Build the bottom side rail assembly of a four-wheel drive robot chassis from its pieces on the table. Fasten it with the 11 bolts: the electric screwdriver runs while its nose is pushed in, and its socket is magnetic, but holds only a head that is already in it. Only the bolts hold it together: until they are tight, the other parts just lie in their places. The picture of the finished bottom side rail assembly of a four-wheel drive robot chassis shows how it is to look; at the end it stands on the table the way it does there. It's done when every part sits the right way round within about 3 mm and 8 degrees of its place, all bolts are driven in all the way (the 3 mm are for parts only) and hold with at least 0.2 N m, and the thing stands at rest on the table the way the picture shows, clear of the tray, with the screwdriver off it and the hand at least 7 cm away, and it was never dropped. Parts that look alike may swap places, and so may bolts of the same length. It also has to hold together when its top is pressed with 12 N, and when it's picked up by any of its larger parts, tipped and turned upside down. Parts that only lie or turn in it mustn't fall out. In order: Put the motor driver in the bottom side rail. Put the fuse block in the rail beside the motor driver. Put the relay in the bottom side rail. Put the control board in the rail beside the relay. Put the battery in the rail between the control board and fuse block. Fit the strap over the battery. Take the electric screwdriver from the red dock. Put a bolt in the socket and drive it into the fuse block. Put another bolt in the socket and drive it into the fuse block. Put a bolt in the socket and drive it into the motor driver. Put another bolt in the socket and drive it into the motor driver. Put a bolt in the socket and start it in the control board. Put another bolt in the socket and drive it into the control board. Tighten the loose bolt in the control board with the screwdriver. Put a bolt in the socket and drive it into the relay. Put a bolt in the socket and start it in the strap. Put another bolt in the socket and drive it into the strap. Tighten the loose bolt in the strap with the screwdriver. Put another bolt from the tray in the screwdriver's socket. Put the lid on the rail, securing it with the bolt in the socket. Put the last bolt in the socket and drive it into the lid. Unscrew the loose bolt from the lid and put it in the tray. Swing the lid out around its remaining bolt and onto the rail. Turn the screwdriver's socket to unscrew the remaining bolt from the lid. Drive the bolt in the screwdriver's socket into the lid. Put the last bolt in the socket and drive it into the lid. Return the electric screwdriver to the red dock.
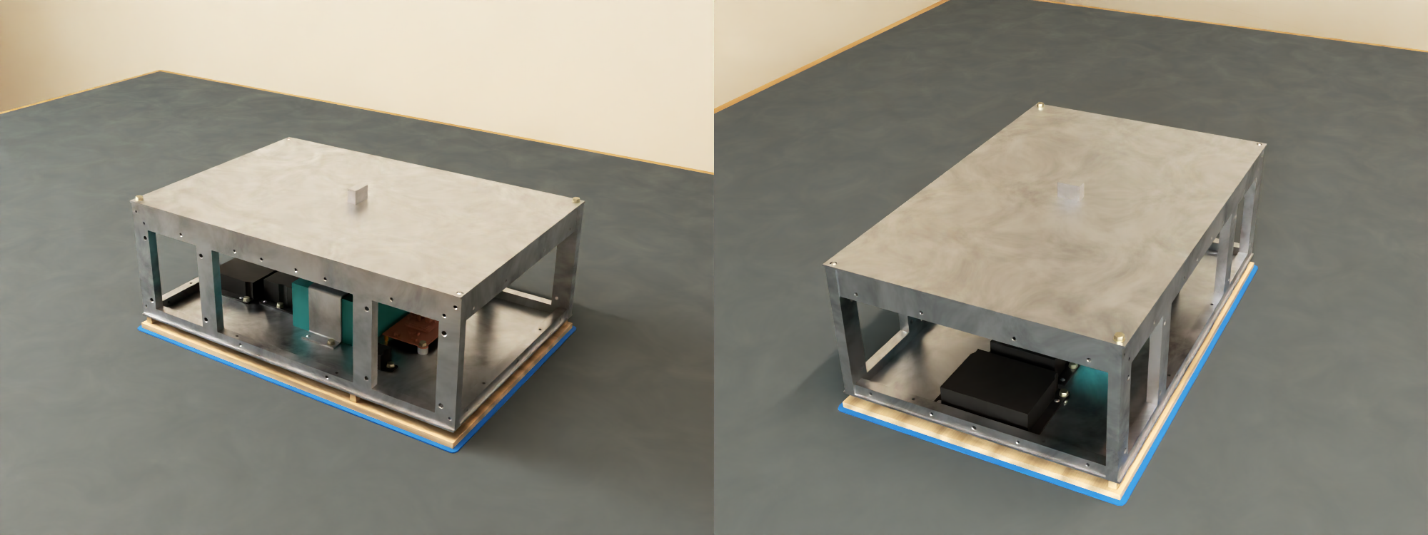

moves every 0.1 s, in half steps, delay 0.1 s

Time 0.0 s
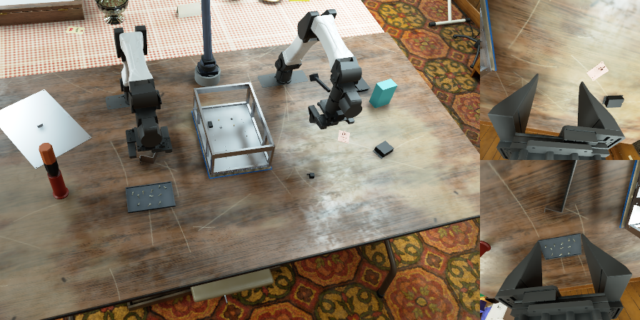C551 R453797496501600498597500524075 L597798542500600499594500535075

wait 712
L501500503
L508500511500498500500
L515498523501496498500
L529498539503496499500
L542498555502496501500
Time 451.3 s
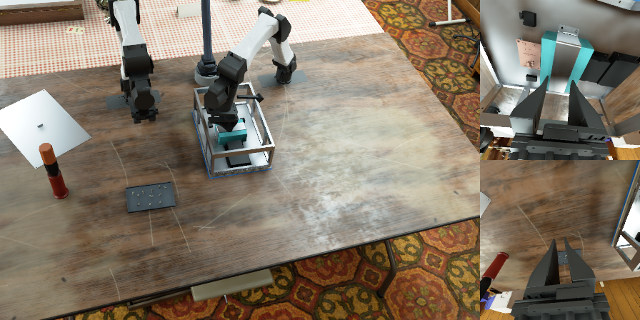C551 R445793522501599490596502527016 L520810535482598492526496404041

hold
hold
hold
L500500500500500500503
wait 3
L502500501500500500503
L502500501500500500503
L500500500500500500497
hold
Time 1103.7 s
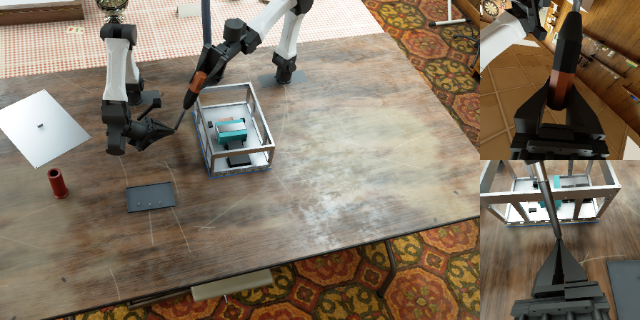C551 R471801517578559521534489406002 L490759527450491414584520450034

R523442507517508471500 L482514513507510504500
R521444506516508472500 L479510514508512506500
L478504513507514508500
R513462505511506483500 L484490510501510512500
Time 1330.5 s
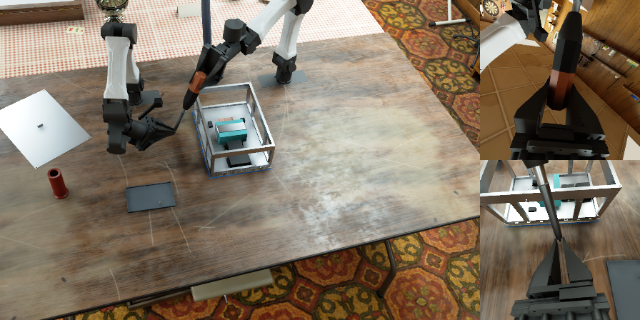C551 R471801517576561521534489406011 L490759527450490414584520449034

hold
hold
hold
hold
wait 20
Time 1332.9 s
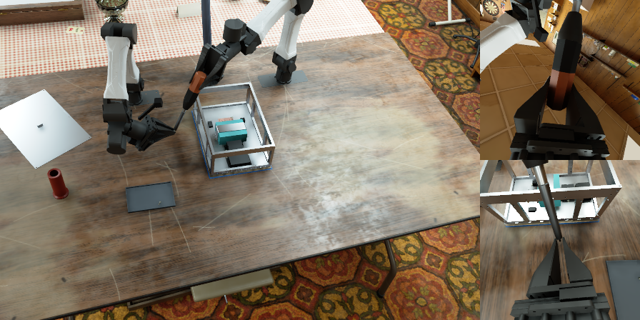C551 R471801517576561521534489406011 L490759527450490414584520449034

hold
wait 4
R496500500 L500444504
R490500497 L499442511486502515500
R479502498497498501500 L499436524489504512500
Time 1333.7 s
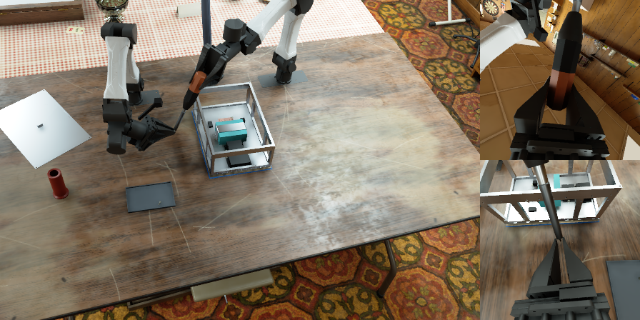C551 R471801517576561521534489407011 L490759527450490414584520449034

R462506499495494502500 L496434543492508507500
R443512502487490503500 L494432562493514501500
R428516506481486506500 L493430577494520499500
R419520513476482508500 L491432589494524495500
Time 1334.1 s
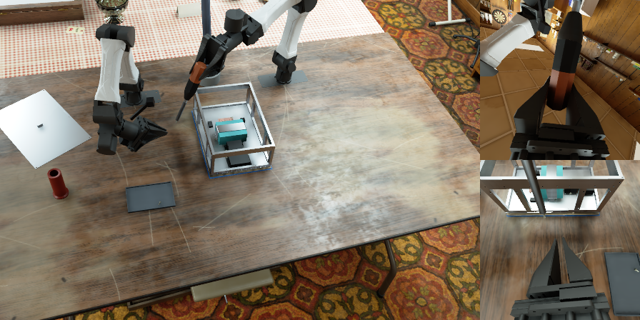C551 R464802517575563520537486408011 L489755534446494416582517446034

R415524522473478509500 L493436599495526493500
R418522526471474508500 L500440603495528493500
R423520524470472505500 L507442602495530493500
R429516520470472505500 L513444598495532493500
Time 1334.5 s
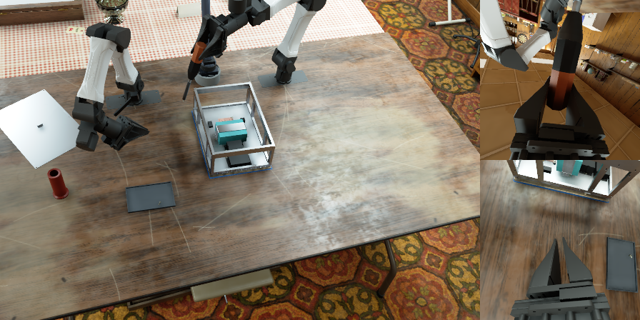C551 R447806520568571517551471419011 L489750555431506428572508431034

R432512519470472507500 L521446596495530493500
R434512516471472508500 L528452595495528493500
R434512511471472508500 L533460595496528494500
R433510509470472507500 L532466588498526495500
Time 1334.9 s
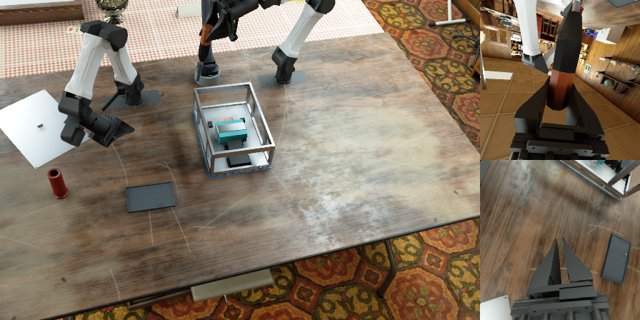C551 R434809524561578514566460436011 L495747574419518444558502418034

R433508509470472507504 L530468578499522497500
R431506508470472510500 L523468561497516501500
R431506508470472510500 L513468540496512504500
R428504509470472510500 L504466520
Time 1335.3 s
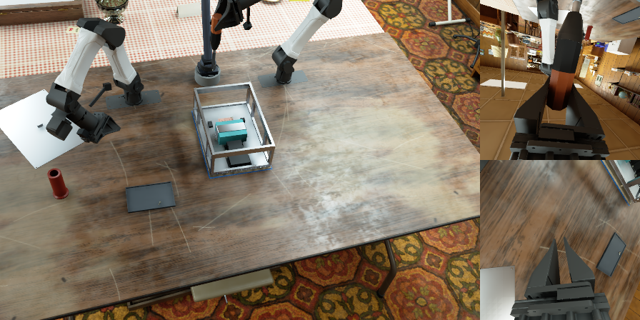C551 R423811525555583509577454455015 L502748587415528455547500412034

R427504508470472510504
R427504508472472511500
R424504509472470511505
R420504511472470511500
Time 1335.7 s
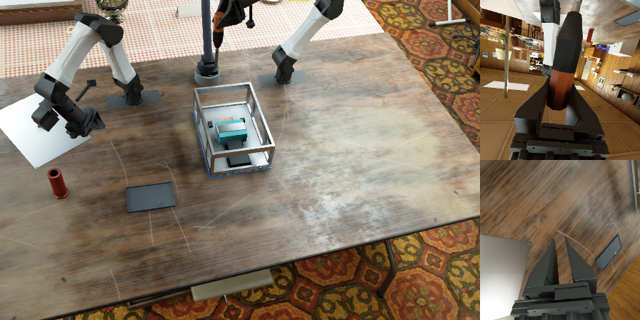C551 R408812527547589501587454482024 L504748590414530458544500410034

R418504512472470511504
R418506512475470510500
R415508513475470510500
R419510515475470510500
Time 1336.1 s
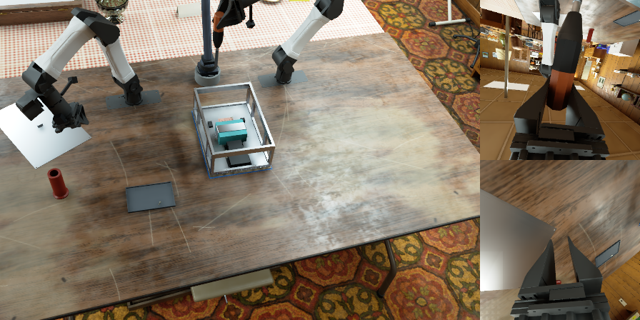C551 R392813529540591493592460507028 L504748590414530458544500410034

R421510519474468512500
R423512519476468512500
R423514519478468513505
R423514515479468514500
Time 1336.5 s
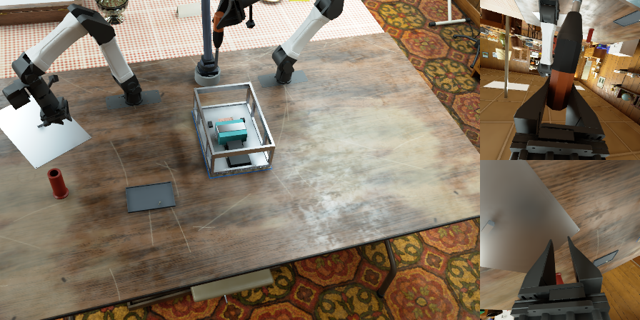C551 R377815533534593485591472531031 L504748590414530458544500410034

R423512510481468515497
R425512507483466516500
R429512507482466518500
R436512506485468517500
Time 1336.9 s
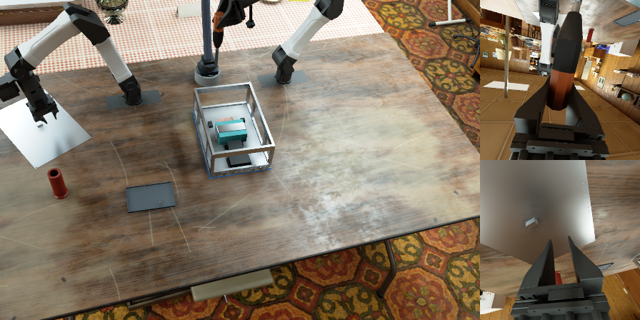C551 R363817535527594480584487553030 L504748590414530458544500410034

R446510504487472516500
R458510503491478513500
R470506503495484511500
R483504503
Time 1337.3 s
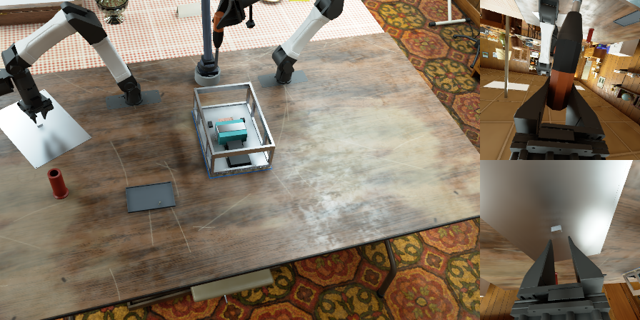C551 R354819536521595477575500566030 L504748590414530458544500410034

R493502501499496502500
hold
hold
hold
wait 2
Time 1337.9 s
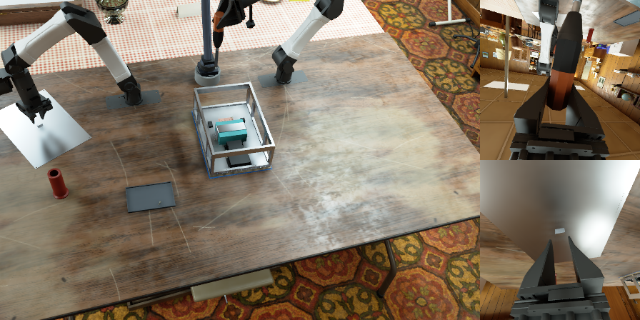C551 R353819536520595477573501568030 L504748590414530458544500410034

hold
hold
hold
hold
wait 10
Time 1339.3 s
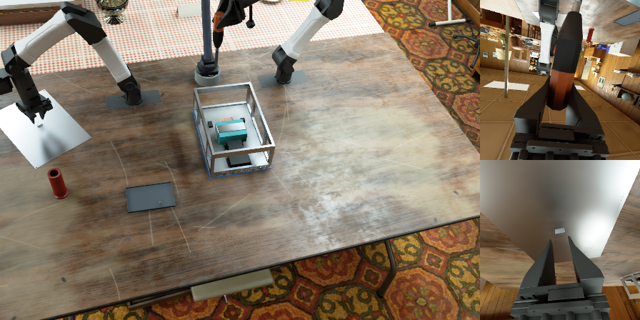C551 R353819536520595477573501568030 L504747590414530458544500410034

hold
hold
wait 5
R500506500
R502516501
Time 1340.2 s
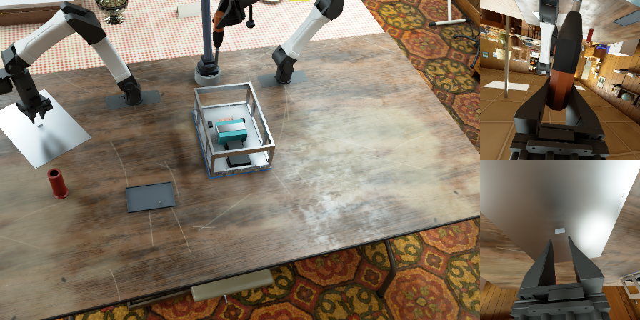C551 R353819536520595477573501568030 L504747590414530458544500410034

R504526502498500499500
R504530502
R503524499
hold
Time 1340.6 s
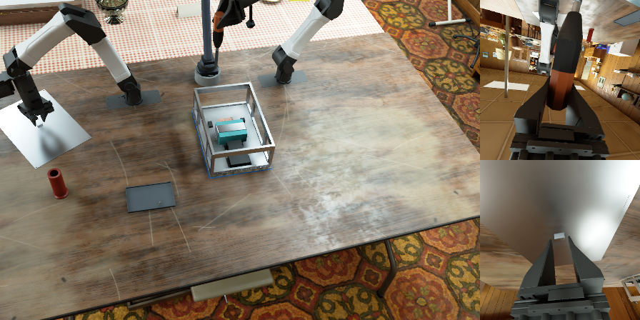C551 R354823536520595476573502568030 L504747590414530458544500410034

hold
R502502501
R502502501498502499470
R500502500
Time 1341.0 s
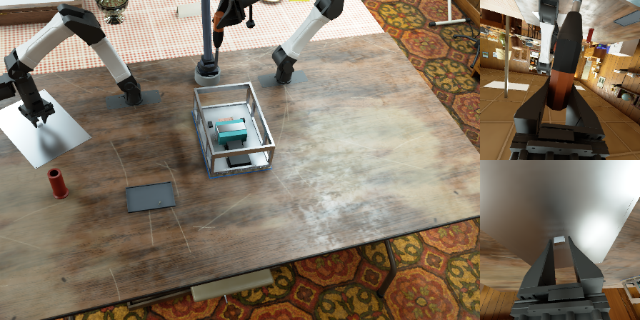C551 R354825536520595476573502568030 L504747590414530458544500410034

hold
R502500501500500500500
hold
hold
hold
